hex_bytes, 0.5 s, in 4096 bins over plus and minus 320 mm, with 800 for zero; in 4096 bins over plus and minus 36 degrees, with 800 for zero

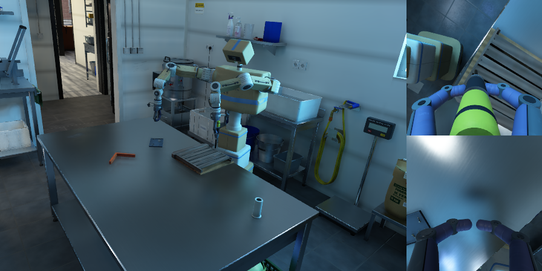R -310 804 2265, -1 100 0, 30 0 95, 6, tips 0 -12 130, 0 11 131. L 144 725 1897, 13 99 -2, -27 2 -96, 24, tips 0 22 130, 0 -18 130. Base. Camera 894, 3 37 93, 100 -7 0

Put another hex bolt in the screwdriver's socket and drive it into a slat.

800800800800800800F478008008008008008008037FF7F2800800800EDE800800800800800800800800800
